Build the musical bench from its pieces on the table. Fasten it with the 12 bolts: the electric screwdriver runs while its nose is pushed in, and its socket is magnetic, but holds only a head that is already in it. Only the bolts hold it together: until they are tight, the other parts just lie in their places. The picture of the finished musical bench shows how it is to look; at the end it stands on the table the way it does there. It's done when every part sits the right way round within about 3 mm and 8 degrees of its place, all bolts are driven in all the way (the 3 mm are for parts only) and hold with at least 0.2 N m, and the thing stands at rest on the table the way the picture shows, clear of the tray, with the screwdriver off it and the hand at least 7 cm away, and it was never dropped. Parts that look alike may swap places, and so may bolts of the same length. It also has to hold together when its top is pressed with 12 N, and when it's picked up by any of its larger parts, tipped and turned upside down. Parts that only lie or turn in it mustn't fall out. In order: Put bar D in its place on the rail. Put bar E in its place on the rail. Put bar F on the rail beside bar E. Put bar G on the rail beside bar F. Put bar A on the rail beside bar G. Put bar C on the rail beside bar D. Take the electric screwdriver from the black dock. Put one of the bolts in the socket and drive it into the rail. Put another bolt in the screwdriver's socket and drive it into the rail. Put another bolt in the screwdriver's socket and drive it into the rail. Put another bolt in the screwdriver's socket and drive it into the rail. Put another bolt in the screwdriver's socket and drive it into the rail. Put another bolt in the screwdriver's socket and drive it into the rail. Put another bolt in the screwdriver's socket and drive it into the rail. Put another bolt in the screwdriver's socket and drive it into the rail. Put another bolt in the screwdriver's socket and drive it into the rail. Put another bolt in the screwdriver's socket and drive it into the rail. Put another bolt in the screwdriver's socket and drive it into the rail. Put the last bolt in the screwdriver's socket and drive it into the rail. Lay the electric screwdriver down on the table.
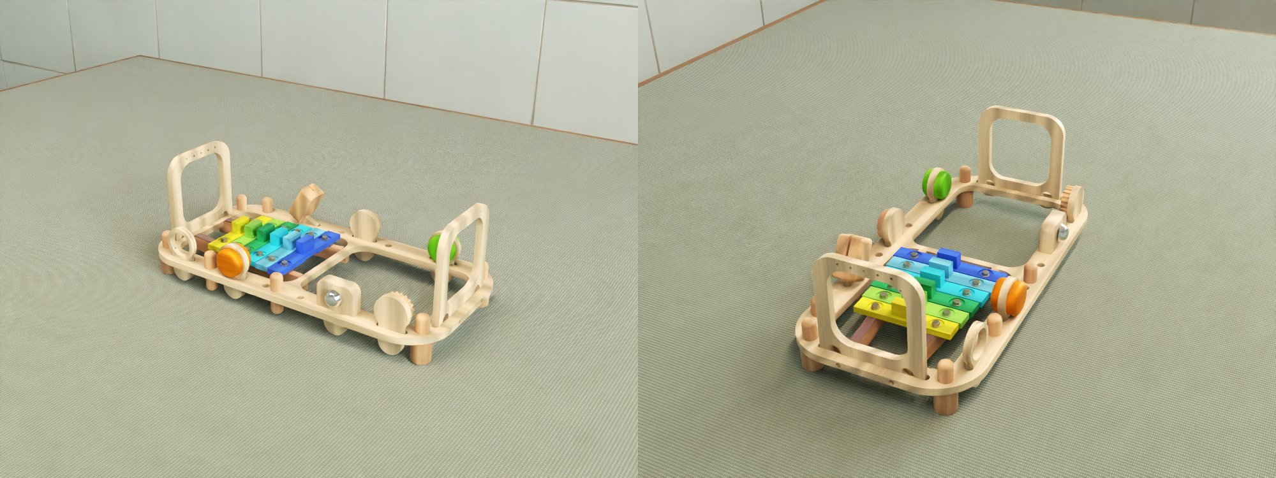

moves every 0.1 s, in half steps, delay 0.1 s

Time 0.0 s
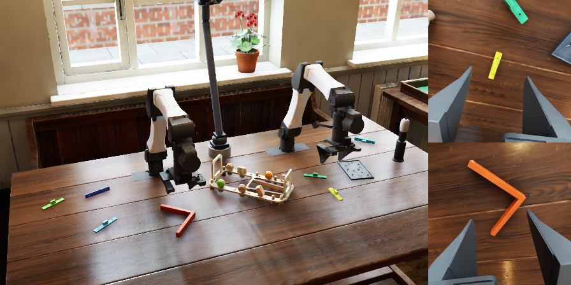C526 R470706589499600503594500533075 L610706638499600500594500534075

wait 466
R498500499500500500460 L504498501500498500460
R486502494499496498460 L516496506498490501460
R472504487499492496472 L532492512496480499470
R444506478498484492500 L558486521493466498500
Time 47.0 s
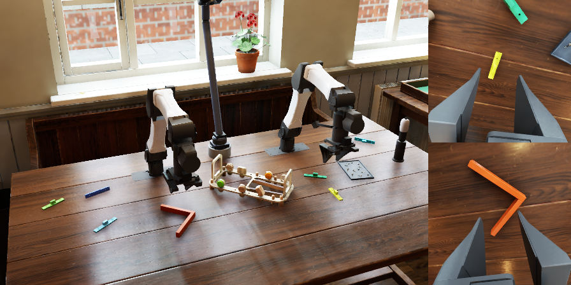C526 R469706588500600502594499535034 L612706639499600500593501536034

R420508472497478490500 L580482534493452498500
R393510467495472489500 L598476547491438496500
R374512466492466488500 L610472561489428497500
R365516469488464487500 L615468570488426495500
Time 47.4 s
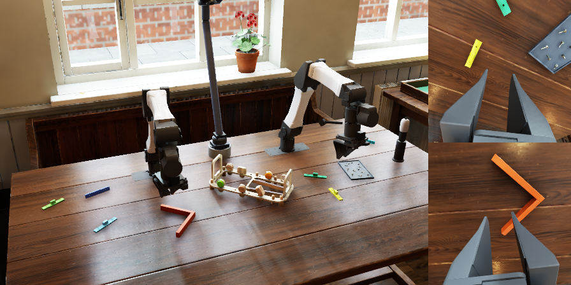C526 R454708583505600501588495547034 L625703645502600496578501562034

R362518474486462487500 L617468578488424495500
R362518480485462490500 L610468584488424495500
R363514486485464492500 L602470590488424495500
R369512493484466494500 L596472600488424495500
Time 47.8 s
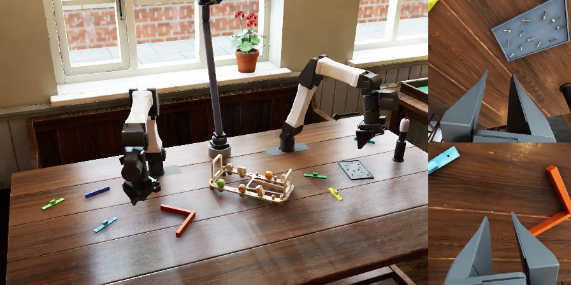C526 R433711579512599496577494564034 L643699656507599492547503588034

R382516502484468496500 L593470609490424494500
R405526508487474497500 L588462617490424493500
R432530509491482496500 L579464621490424494500
R458524507493490498500 L564482627494426500500
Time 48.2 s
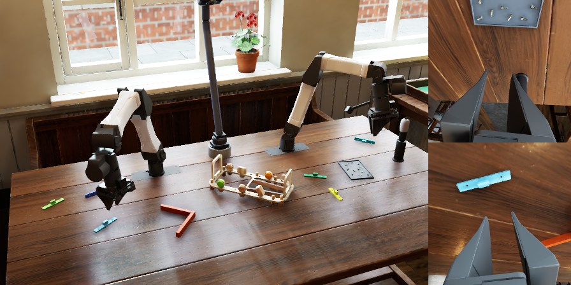C526 R411715578516598490562498578034 L661694677516598492498509600034

R478516504496494499500 L555502630496428507500
L544526629497430513500
L539546626500432515500
L530560622500434516500
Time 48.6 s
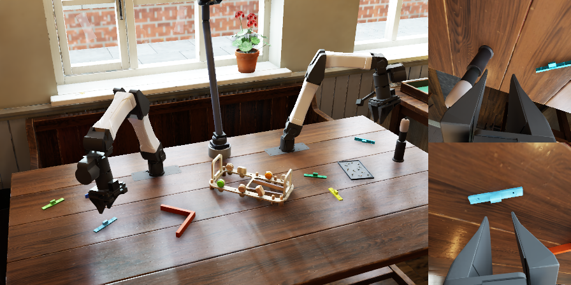C526 R407718579517598488559499581034 L670695699515599497456510589034

L521570621500436516500
L510580618499440519500
L501584610499444519500
L496578590500454516500
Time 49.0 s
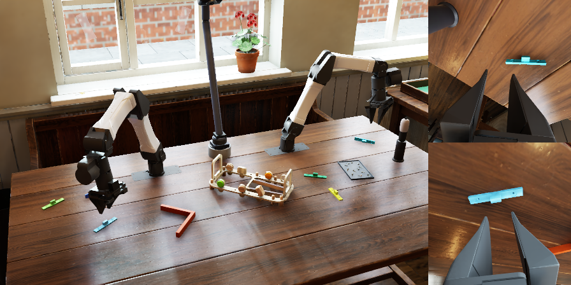C526 R407718579517598488559499580034 L674707719506600500426505567034

L492566569499464513500
L493546541500478508500
L494530524
L495518512
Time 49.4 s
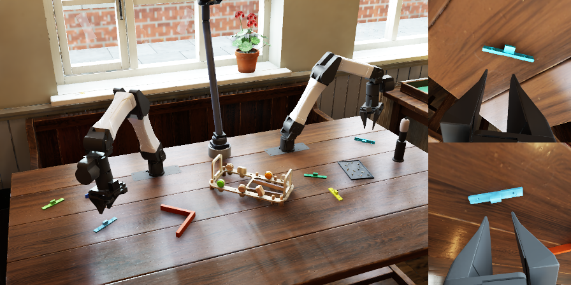C526 R407718579517598488559499581034 L673717730500600500414500551034

hold
hold
hold
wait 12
R500504500 L498508501
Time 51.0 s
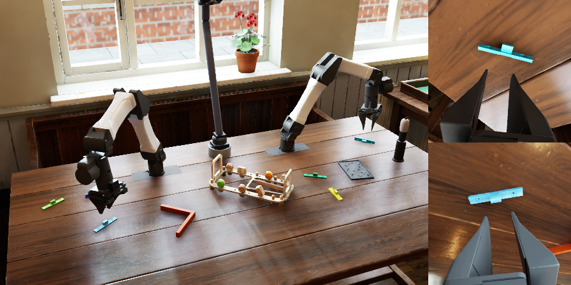C526 R407718579517598488559499581034 L673718731500600500414500550034

R498512501499502498500 L497510497501500502500
R498522499498504499500 L494518493501500504500
R494534500498506499500 L489528489502502506500
R494540502498506499500 L485534483502502508500
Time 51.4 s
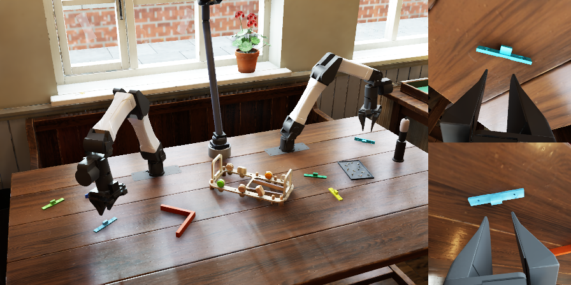C526 R407721578517598487561500579034 L672720730498600500414498551034

R496534501498506499500 L482534480502502508500
R498524501 L485528483502502508500
L488522487
R501510502
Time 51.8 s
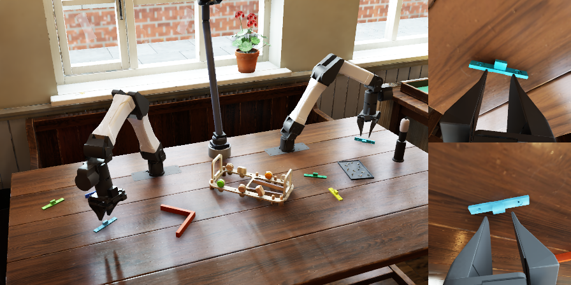C526 R406725578517597485562501578034 L669725727494600501415494552034

L497508497
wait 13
L499502498501500502500
R501510502 L495504495501500504500
R501514502 L492508494504500505500
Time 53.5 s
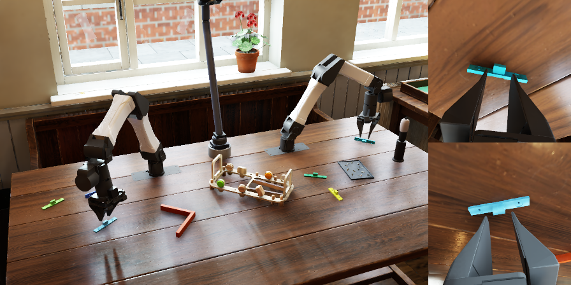C526 R406725578517597485562501578034 L669726726493600501415494552034

R499520502 L494514493
R499522502 L495520495
R501520502 L501518504
R501516504 L506514513
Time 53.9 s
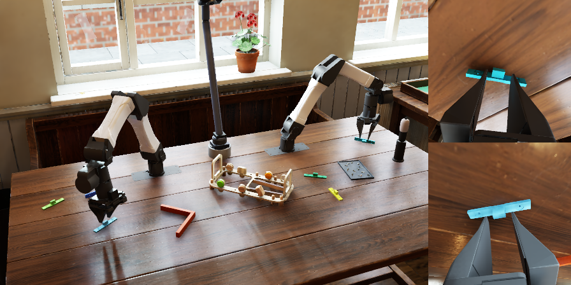C526 R406728578517597485562501578034 L668727726492600502415492552034

R501512504 L510508514
R502510501502502499482 L513502517500500500500
R501506502 L514500519
L512500520
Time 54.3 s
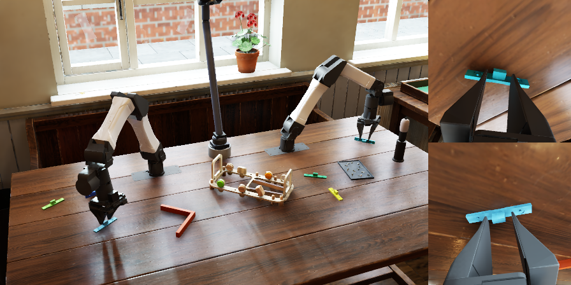C526 R406729579517598485563501578023 L669728728491600502415492552034

L507502517
R501504502499500498497 L504502513499500502500
hold
hold
